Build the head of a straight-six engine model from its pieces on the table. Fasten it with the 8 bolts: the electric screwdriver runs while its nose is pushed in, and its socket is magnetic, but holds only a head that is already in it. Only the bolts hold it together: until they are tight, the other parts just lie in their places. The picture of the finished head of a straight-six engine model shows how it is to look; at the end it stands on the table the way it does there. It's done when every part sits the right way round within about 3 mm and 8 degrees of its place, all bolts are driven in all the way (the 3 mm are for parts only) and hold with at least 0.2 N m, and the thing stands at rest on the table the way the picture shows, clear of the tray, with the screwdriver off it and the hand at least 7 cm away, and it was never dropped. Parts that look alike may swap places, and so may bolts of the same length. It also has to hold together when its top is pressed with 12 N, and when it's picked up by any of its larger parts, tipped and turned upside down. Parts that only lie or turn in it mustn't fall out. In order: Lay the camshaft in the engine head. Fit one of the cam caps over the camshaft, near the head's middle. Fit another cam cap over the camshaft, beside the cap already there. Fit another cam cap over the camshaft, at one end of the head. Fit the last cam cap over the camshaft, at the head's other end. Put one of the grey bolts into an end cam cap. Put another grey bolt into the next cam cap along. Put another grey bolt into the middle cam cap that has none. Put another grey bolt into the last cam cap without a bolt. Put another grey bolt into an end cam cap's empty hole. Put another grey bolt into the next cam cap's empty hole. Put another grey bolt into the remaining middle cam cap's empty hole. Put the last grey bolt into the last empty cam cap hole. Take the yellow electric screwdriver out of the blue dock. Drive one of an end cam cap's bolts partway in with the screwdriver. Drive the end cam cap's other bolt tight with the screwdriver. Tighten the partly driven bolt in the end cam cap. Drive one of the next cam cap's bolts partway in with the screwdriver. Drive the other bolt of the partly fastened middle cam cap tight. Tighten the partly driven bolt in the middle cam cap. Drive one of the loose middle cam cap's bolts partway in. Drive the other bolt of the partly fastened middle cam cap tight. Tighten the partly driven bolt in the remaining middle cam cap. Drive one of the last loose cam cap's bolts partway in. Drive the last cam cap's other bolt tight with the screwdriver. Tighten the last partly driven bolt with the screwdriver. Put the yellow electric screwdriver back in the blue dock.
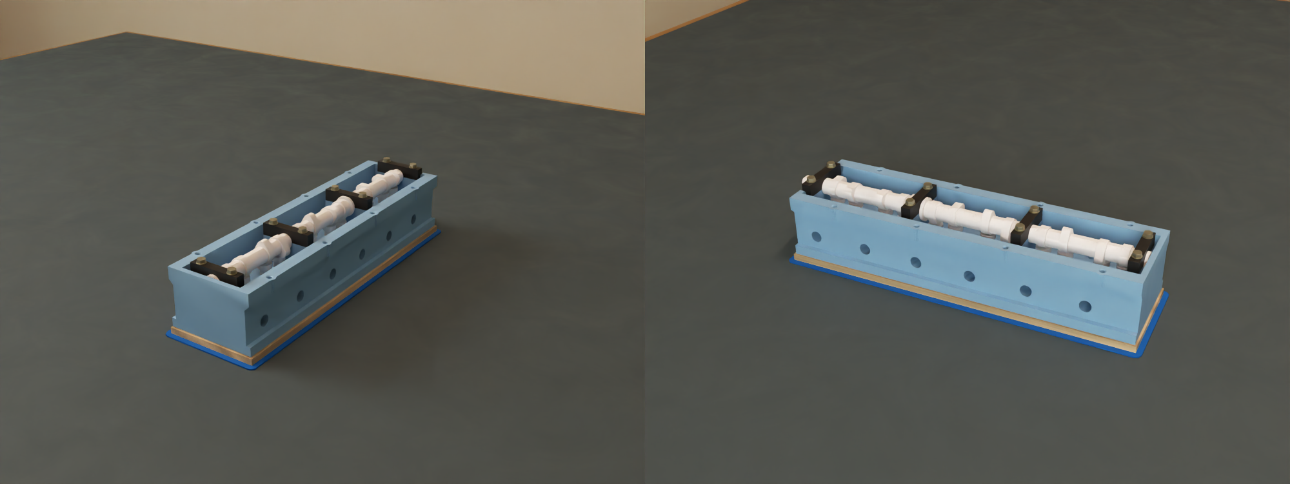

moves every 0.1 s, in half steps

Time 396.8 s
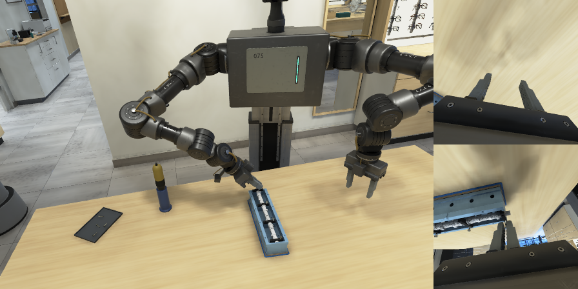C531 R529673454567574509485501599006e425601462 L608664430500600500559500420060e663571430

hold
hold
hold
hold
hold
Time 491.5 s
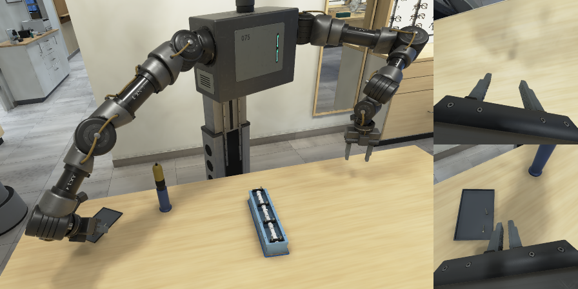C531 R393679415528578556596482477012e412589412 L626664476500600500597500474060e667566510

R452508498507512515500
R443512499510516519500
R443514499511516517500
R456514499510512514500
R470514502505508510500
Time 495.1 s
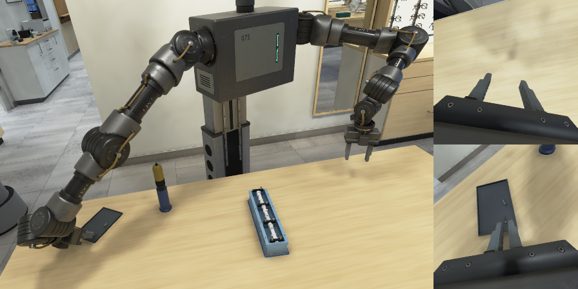C531 R379684416524577560592500462012e415600416 L626664476500600500597500474060e667566510

R507510522500500500500
R505510517
R503512510
R501512503
R500510500
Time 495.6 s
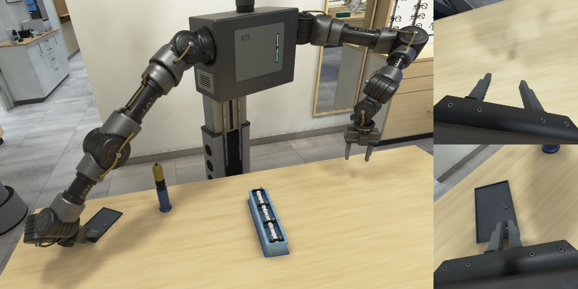C531 R380687420524577560592500462012e415601417 L626664476500600500597500474060e667566510

R500506500
R500504500
hold
hold
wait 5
R500504500500500500488
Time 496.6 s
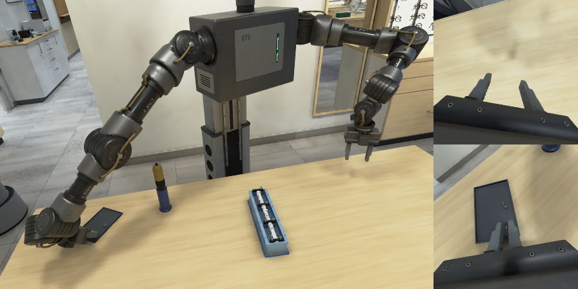C531 R380688420525576560592500462012e415602418 L626664477500600500597500474060e667566510

hold
hold
hold
R497504501
hold
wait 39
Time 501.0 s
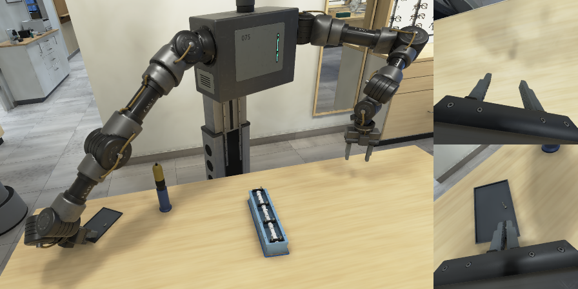C531 R380688420525576560592500462006e415602418 L626664476500600500597500474060e667566510

R500500500
R500496500
R500488500
R504482499498500499500
R511478498497498497500e501484485
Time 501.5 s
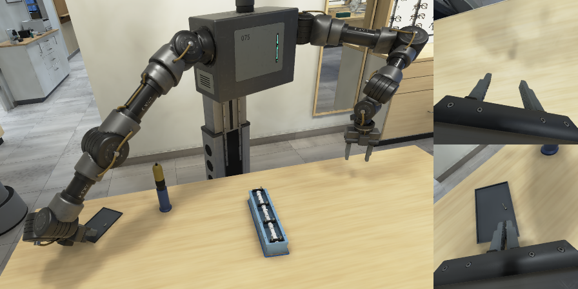C531 R380686420525577559592500462006e415600416 L626664476500600500597500474060e667566510

R524478493496494494500
R538480488493492491500e500472481
R545484486491492488500e493466485
R543488492491492488500e486472493
R537492496493492491500e475474504
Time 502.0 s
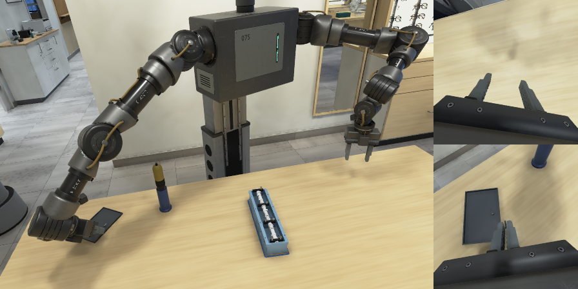C531 R389682417527579555594490468006e414593413 L626664476500600500597500474060e667566510

R535492497494494492500e463466515
R534490495493494491500
R538490488489492490500
R548488483486488486500
R559488483484486484500
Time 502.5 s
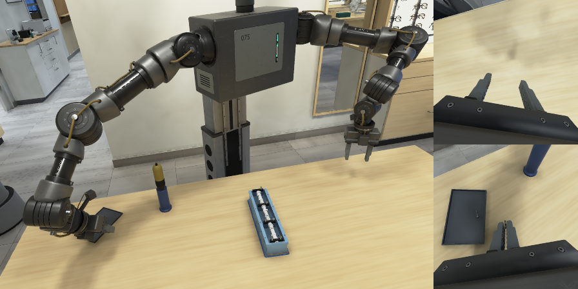C531 R399679415529581552595480477006e401583420 L626664476500600500597500474060e667566510

R570488487481486483500
R584488489478482479500
R596488493474480476500
R599488495473478475500
R598488498472478477500
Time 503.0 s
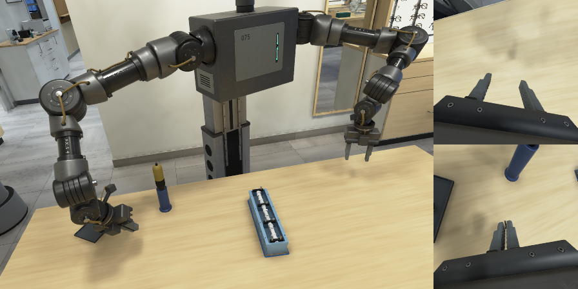C531 R423676413536585539591460504006e393568424 L626664476500600500597500474060e667566510

R597488500474478478500
R598488505474478478500
R598488505471478479500
R597488507471478481500
R599488509471478481500
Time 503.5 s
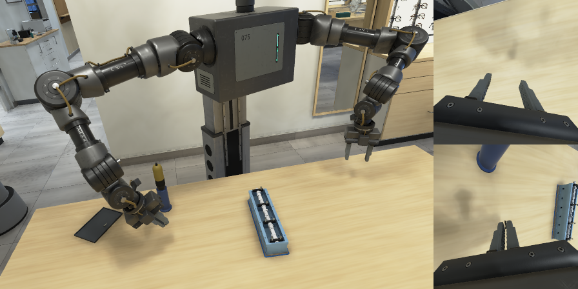C531 R446673414543586528581450531006e392562424 L626664476500600500597500474060e667566510

R598490511470478483500
R596490510469476485500
R596488510469476485500
R599488514469478485500e505542504
R599486514469478487500
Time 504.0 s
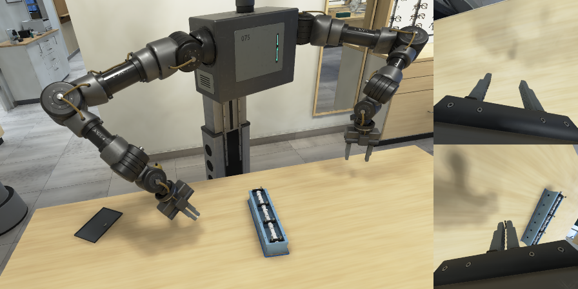C531 R474670418552585512562453563006e393570425 L626664476500600500597500474060e667566510

R595484514468478489500
R592484515468478489500
R593486520468476489500
R594488522467478491500
R594488522467478492500
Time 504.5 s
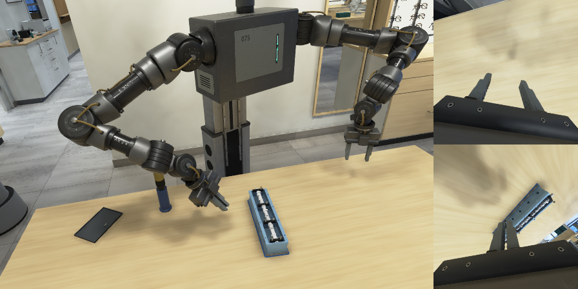C531 R496667422558582500544468584006e397588428 L626664476500600500597500474060e667566510

R593488526467480492500
R591488532467480492500
R578492536470482494500
R566496534474484495500
R555502530478488496500
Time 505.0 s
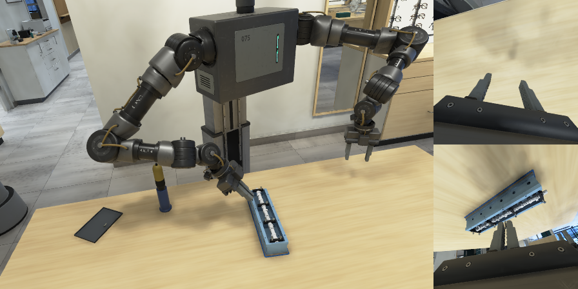C531 R520665430564576488526493596006e408610434 L626664476500600500597500474060e667566510

R543510523484490498500
R526516516488494498500
R514518509
R505518504
R502514501500500500500
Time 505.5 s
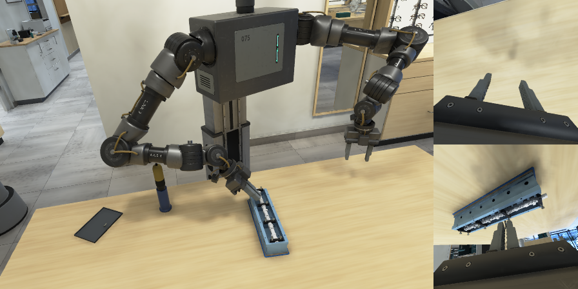C531 R525669434565574485522500598006e413620444 L626664476500600500597500474060e667566510

R500508500
hold
hold
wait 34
R500502500
R500504500
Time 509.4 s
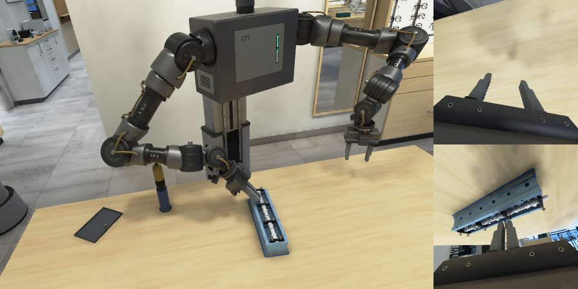C531 R525670434565574485522500598006e413620444 L626664476500600500597500474060e667566510

R500506500
R500508500
R500510500
R499508502
R500506500
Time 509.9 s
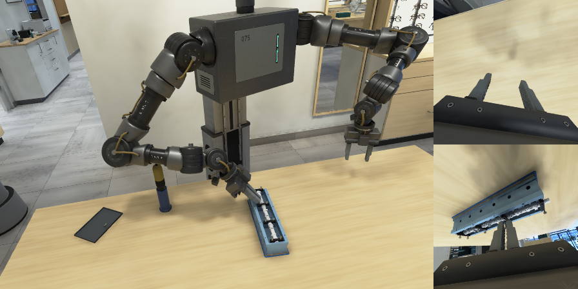C531 R525672434565574485522500598006e413621446 L626664476500600500597500474060e667566510

R498506499
R498506499
hold
R500504500
R500504500
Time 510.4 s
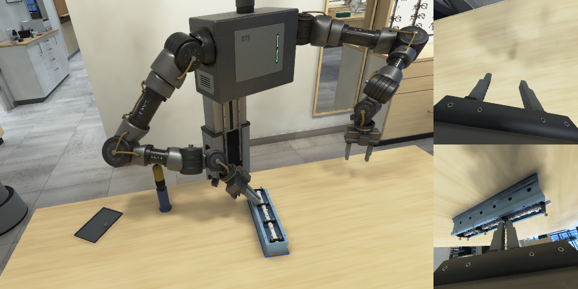C531 R525673433565574485522500598006e413621446 L626664476500600500597500474060e667566510

R500506500
R502508501
R502506501
R500506500
hold
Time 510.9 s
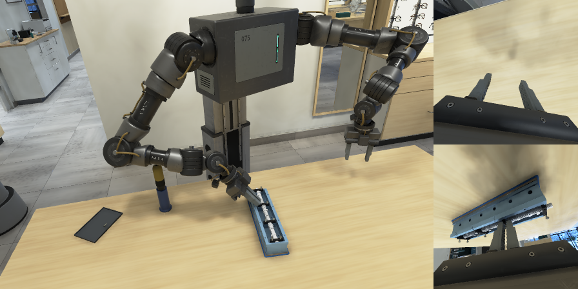C531 R525674434565574485522500598006e413622447 L626664476500600500597500474060e667566510

hold
hold
hold
hold
hold
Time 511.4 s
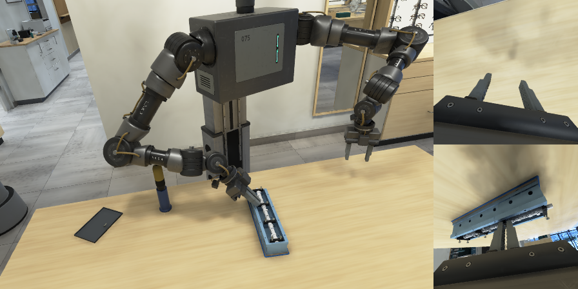C531 R525675434565574485522500598006e413622447 L626664476500600500597500474060e667566510

hold
hold
hold
R500500500500500500515
R500500500500500500505
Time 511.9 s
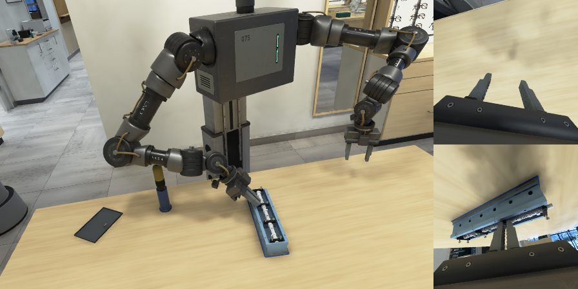C531 R525675434565574485522500598006e413622447 L626664476500600500597500474060e667566510

hold
hold
hold
hold
hold
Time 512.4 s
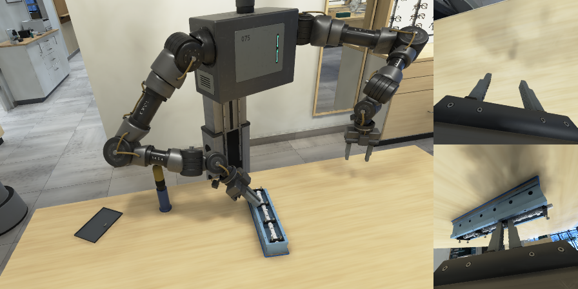C531 R525675433565574485522500598011e413622447 L626664476500600500597500474060e667566510

hold
hold
hold
hold
hold
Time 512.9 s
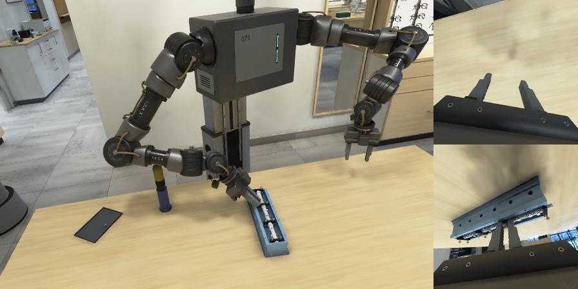C531 R525675434565574485522500598011e413622447 L626664476500600500597500474060e667566510

hold
hold
hold
hold
hold
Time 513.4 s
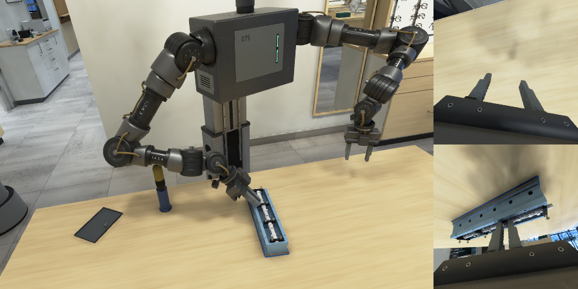C531 R525675434565574485522500598011e413622447 L626664476500600500597500474060e667566510

hold
hold
hold
hold
hold
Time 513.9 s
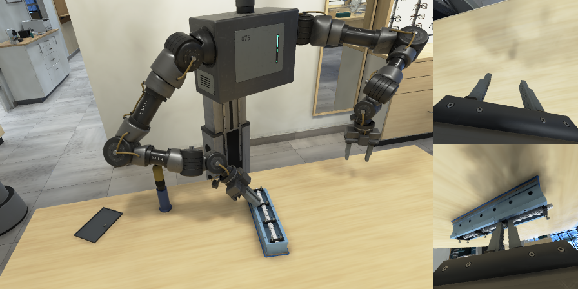C531 R525675434565574485522500598011e413622447 L626664476500600500597500474060e667566510

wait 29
R500498500
R500496500
R500490500
R500486500
R494484498504502501500
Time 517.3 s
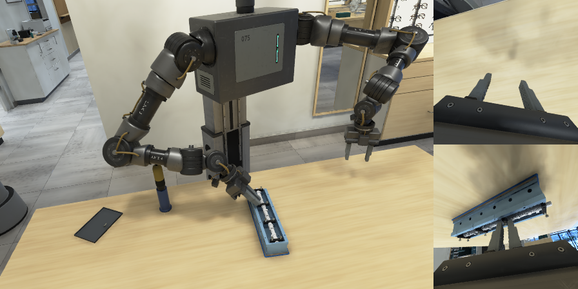C531 R525673433565574485522500598011e413621446 L626664476500600500597500474060e667566510

R485484495510504501500
R470486489518508504500
R457490485525510507500
R441498481532514511500
R426504480538518513500
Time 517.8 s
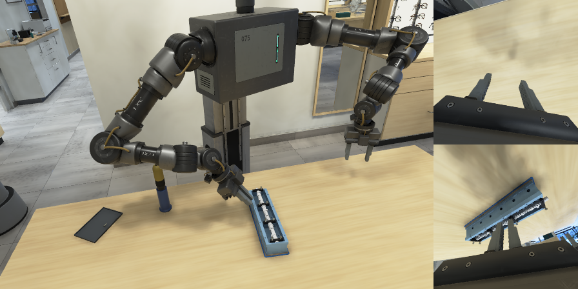C531 R518670431562578492529487595011e409610434 L626664476500600500597500474060e667566510

R414506480539520516500
R405508479541522517503
R403510485541522517500
R402512489538520518496
R401510491536520519500
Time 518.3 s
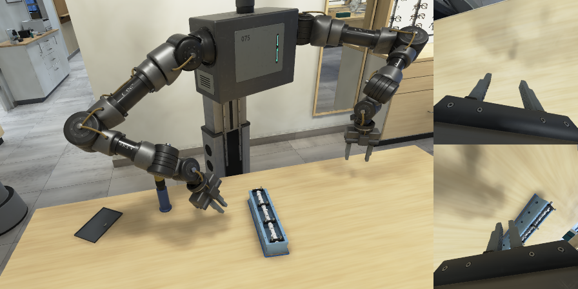C531 R491672426549587513552460576012e400590426 L626664476500600500597500474060e667566510

R401508491534520518500
R399506492531520520500
R396504495531520521500
R399506498531520521500
R402508495529520521500
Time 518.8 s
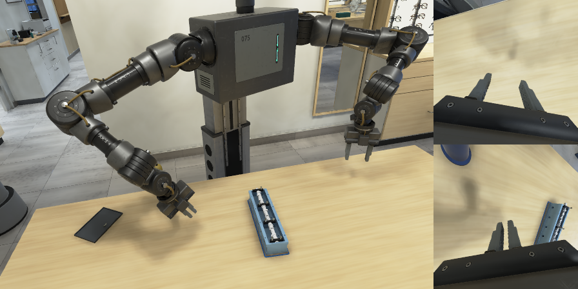C531 R465674424537588530572453551010e395575424 L626664476500600500597500474060e667566510

R403506493528518523500
R405504494528518523503
R404506496526518524500
R403508498526518524500
R401506497524516523496
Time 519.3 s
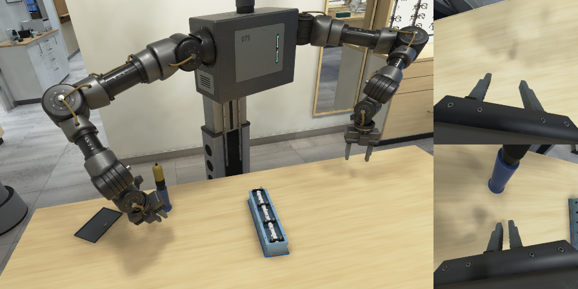C531 R442675423526586545587459528013e394571423 L626664476500600500597500474060e667566510

R401506497523516525500
R401508499523516525500
R402508502521516524500
R401508503520514526500e523526483
R403508504519512526500e533526473
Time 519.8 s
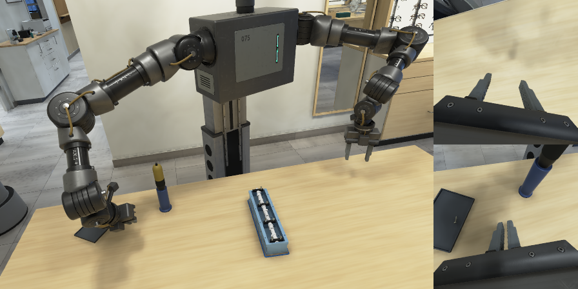C531 R413677422516579560597477504009e397577421 L626664476500600500597500474060e667566510

R410508502515510522500e536530470
R416508504516508521500
R424510505513506517500
R432514506511506517500e559546464
R441516505510504514500e569558467
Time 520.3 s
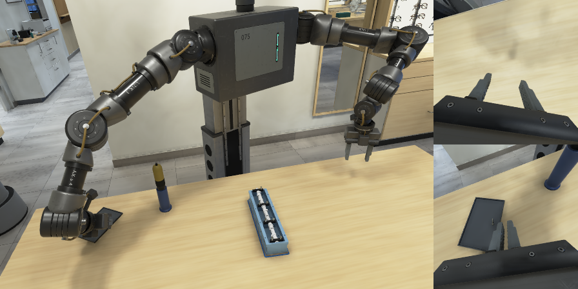C531 R392679424509572569600494493009e409587413 L626664476500600500597500474060e667566510

R453514500507502511500
R467510497503500510500
R482510496
R491510501
hold
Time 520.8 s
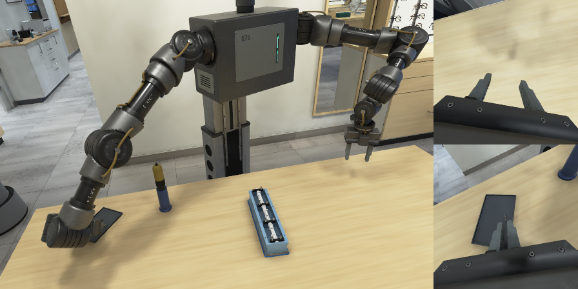C531 R385682423506571571600500491009e420597410 L626664476500600500597500474060e667566510

hold
hold
hold
hold
hold
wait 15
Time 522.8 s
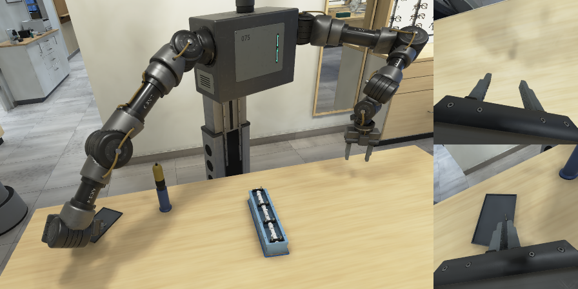C531 R385682423505571571600500492009e420597410 L626664476500600500597500474060e667566510

R501500503e496492499
R502502505e489486500
R502504513e482484502
R503506522e474480508
R502508524e469478510
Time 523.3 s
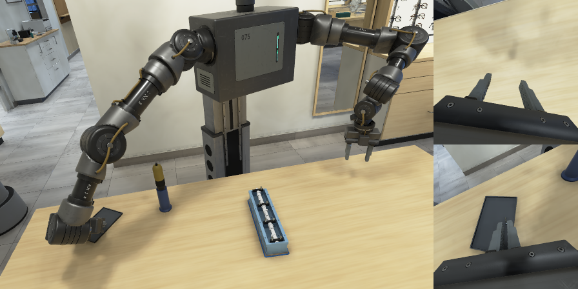C531 R386683427505570571600500492009e416594411 L626664476500600500597500474060e667566510

R501512522
R502512518e481490506
R502512511
R502512505e500502500
R502512501
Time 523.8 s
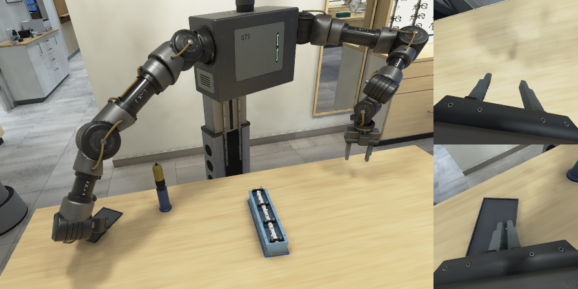C531 R386687430505570571600501492009e413592413 L626664476500600500597500474060e667566510

R500508500e505504498
R500506500
Re501498496
hold
hold
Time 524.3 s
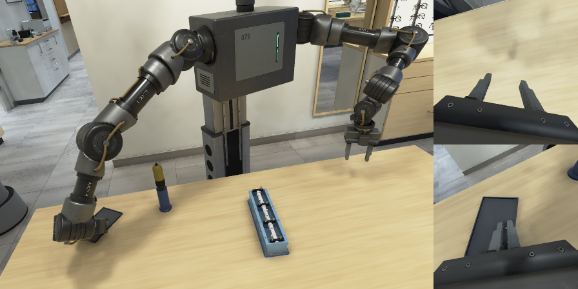C531 R386688430505570571600501492008e414592413 L626664476500600500597500474060e667566510

hold
hold
hold
hold
hold
hold
R500502500500498500492
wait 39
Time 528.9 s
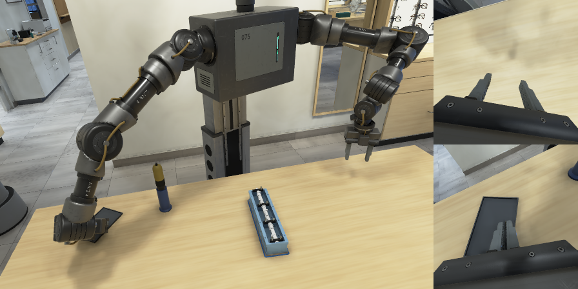C531 R386688430505570571600501493006e414592413 L626664476500600500597500474060e667566510

R500498500
R500494500
R500488500
R504484499499500497500
R512478496499498496500
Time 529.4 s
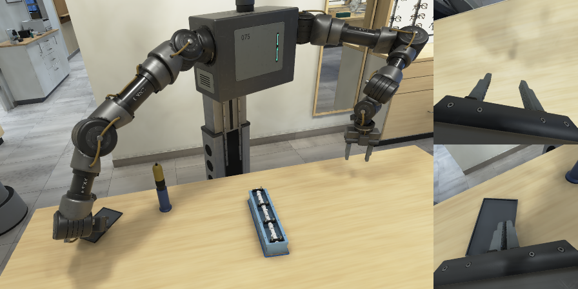C531 R387685430505571571600500493006e411589413 L626664476500600500597500474060e667566510

R523476495498496493500
R539478492496492486500
R553480487492488480500
R571482485488484474500
R584484485487480470500
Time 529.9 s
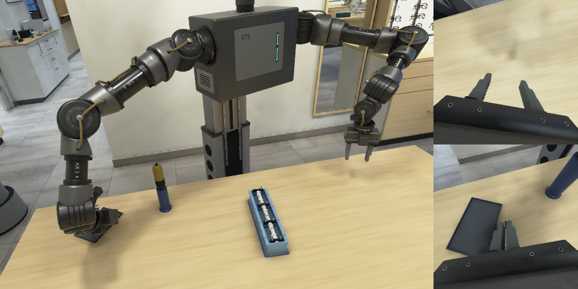C531 R400680427509574566599484505006e404577414 L626664476500600500597500474060e667566510

R591486488486478468500
R596488492485476465500
R599488497483476464500
R599488501483476464500
R600488505480476466500
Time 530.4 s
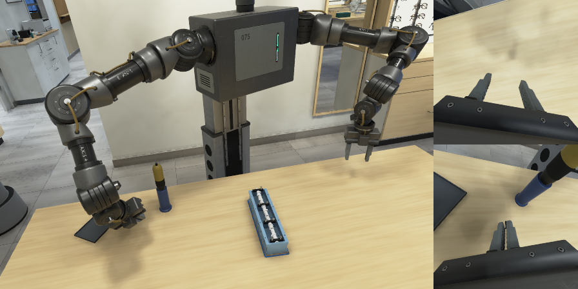C531 R425677426519579558585457530006e400569416 L626664476500600500597500474060e667566510

R600488510480474467500
R600486510480474467500
R599486507480474467500
R596486510477474469500
R595488512477472469500
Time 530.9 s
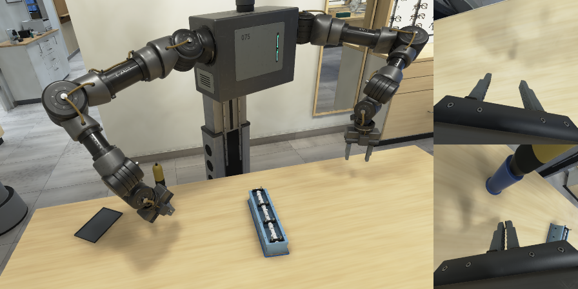C531 R451673428529583548560445558006e398567416 L626664476500600500597500474060e667566510

R594488516476472471500
R595488519476472471500
R593486520476472472500
R594484522474472472500e516516484
R594484522473472474500
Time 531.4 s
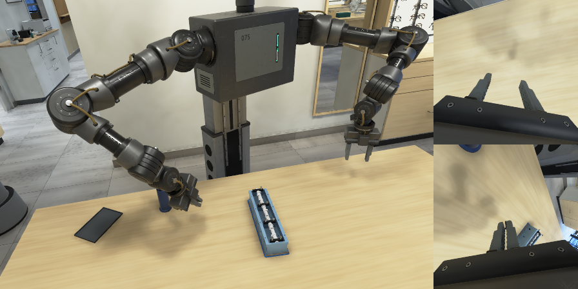C531 R476670434539584538527450582006e401570414 L626664476500600500597500474060e667566510

R598486524473472475500
R596488528473474475500
R595490531471474475500
R595486531470472477500
R592484533469472479500
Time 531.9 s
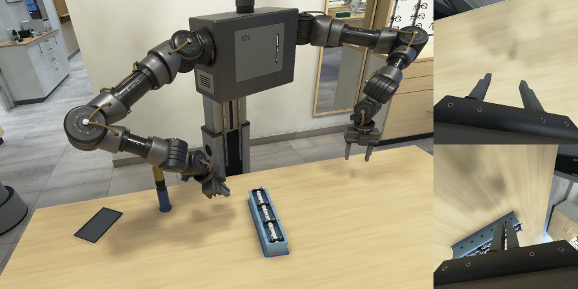C531 R501667441549583528495471595006e410581409 L626664476500600500597500474060e667566510

R591484536471474479500
R582488537473476480500
R570494537476480483500
R556500534479484486500
R543508530482486490500
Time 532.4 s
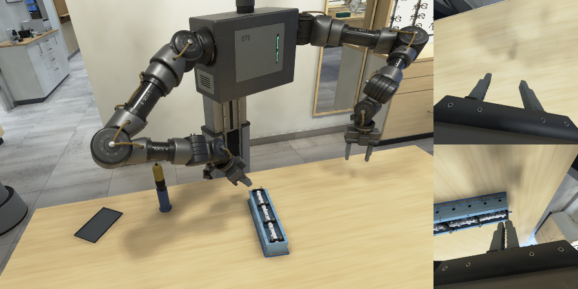C531 R519665450556580521475493597006e423596407 L626664476500600500597500474060e667566510

R531514521487490493500
R517516512
R507516505498498499500
R501512503
R499508502
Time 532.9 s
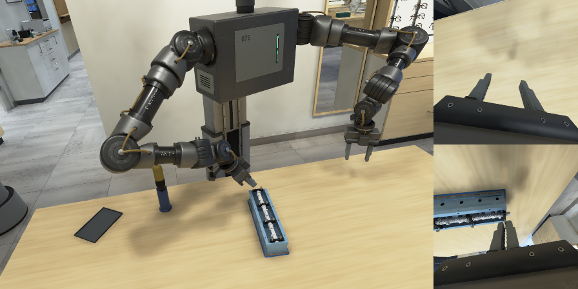C531 R523669453558580519470499595006e426602409 L626664476500600500597500474060e667566510

hold
hold
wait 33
R500500500498500499500
R500502500
R499506502
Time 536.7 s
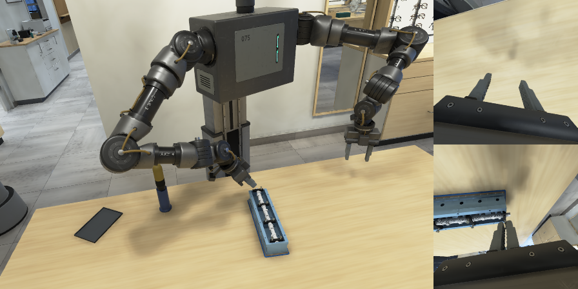C531 R523669453558580518470500595006e426603410 L626664476500600500597500474060e667566510

R499508502
R500508500498500499500
R500510500
R500510500498500499500
R500508500
